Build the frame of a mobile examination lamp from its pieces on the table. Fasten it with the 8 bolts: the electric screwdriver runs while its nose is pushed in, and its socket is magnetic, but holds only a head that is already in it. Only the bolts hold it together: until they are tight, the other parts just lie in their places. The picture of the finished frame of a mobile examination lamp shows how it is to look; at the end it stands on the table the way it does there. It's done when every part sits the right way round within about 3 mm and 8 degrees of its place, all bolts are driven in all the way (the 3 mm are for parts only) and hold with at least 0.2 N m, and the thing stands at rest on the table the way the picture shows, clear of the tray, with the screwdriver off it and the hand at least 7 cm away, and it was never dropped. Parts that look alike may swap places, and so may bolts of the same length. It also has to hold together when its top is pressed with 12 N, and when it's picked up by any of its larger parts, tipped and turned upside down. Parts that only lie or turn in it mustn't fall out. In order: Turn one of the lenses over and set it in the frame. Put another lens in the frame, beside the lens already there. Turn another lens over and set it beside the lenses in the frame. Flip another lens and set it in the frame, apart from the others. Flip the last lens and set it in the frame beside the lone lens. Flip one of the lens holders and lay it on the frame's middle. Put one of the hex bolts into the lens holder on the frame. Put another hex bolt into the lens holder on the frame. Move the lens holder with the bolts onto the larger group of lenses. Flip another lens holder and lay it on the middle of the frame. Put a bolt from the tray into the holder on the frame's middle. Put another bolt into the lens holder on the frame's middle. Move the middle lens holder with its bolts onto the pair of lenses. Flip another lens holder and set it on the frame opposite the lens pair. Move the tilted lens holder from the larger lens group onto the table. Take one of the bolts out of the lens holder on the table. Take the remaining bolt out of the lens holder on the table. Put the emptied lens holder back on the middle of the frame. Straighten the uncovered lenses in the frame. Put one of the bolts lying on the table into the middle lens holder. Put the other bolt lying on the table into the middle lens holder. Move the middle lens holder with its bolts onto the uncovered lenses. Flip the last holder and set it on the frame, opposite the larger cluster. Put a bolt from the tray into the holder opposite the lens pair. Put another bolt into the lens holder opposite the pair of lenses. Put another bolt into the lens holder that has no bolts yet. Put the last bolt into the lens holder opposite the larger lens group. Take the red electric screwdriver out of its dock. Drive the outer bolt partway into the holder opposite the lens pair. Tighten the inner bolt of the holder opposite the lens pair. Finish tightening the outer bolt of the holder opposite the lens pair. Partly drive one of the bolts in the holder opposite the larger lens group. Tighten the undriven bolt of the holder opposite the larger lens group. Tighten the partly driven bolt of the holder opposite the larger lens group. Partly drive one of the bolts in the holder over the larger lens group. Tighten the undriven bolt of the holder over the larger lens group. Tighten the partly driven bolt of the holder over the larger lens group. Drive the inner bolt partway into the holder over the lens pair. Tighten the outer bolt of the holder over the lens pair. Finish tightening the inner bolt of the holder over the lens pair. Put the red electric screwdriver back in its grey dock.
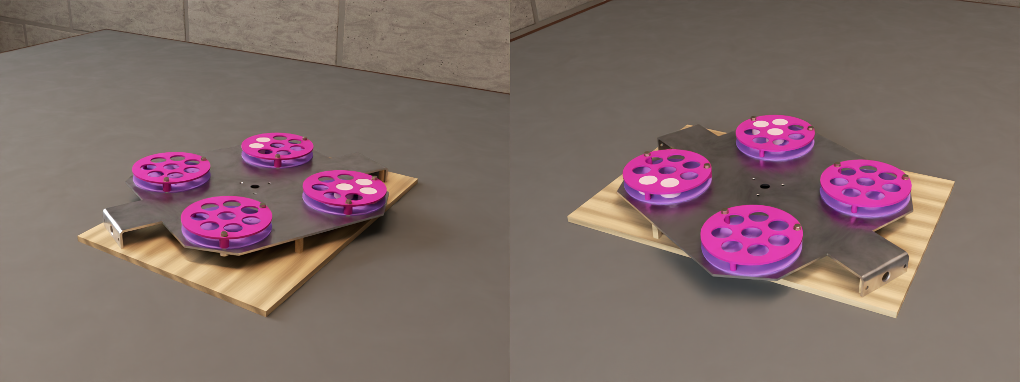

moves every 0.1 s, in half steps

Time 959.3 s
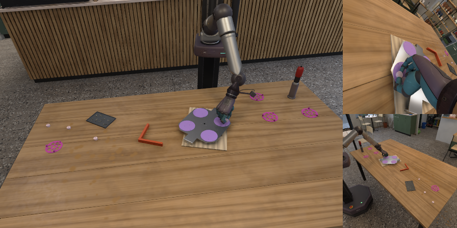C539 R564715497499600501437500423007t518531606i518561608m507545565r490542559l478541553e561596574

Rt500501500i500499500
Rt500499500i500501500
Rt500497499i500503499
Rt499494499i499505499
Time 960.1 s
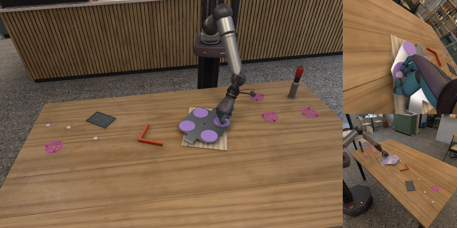C539 R564715497499600501437500423017t517525606i517569608m507544571r490540562l478541556e561596574

Rl500500502
Rr500500502
hold
Rr500501502l501498502
hold
Rl500499501
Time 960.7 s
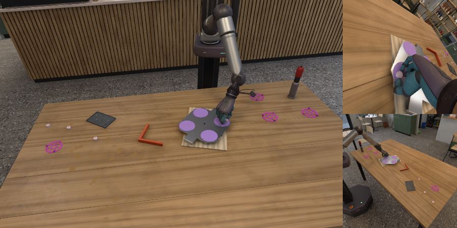C539 R564715497499600501437500423016t517525606i517569608m507544574r490540566l479539559e561596574

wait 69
R500494503
R500490503
R500478503
R498468501
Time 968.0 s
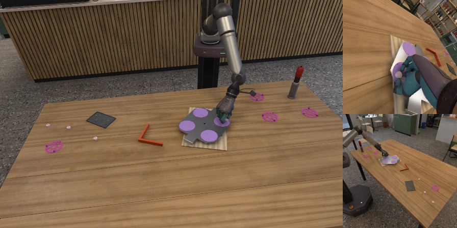C539 R564714497499600501437500423016t517525606i517569608m507544574r490540566l478539559e561595574

R498458501
R497454502
R497456502
R497462502
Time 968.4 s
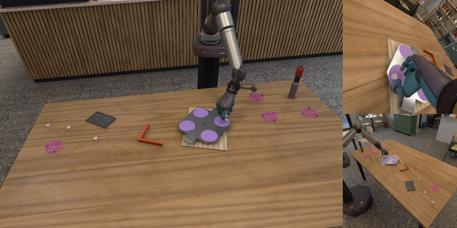C539 R564707497499600501437500423016t517525606i517569608m507544574r490540566l478539559e559591577

hold
R498486501
hold
hold
hold
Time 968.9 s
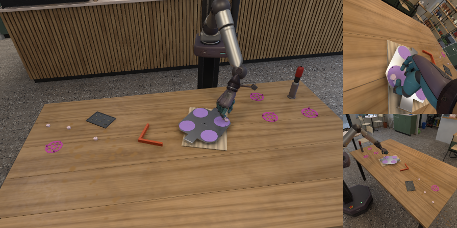C539 R564705497499600501437500423016t517525606i517569608m507544574r490540566l478539559e558589578

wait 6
B501499500
B503495502
B506488504
B510480506
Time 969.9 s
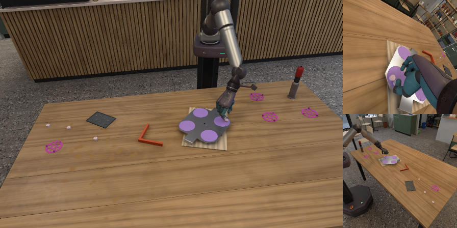C539 R563705496499600501437500422016t517525606i517569608m507544574r490540566l478539559e556589577

B514472508
B517465510
B520459512
B524454513
